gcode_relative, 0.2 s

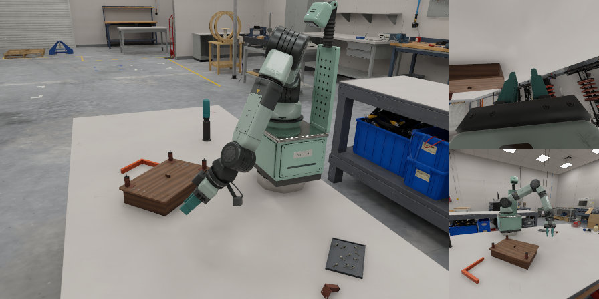R 453 242 117, 55 -35 -75, 54 84 0, 30. Camera 673 1123 659, -33 -87 -37, -94 35 1

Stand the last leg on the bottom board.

G91 G1 X-24.3 Y38.5 Z-1.0 A0.1 B0.1 C3.6 S29.8
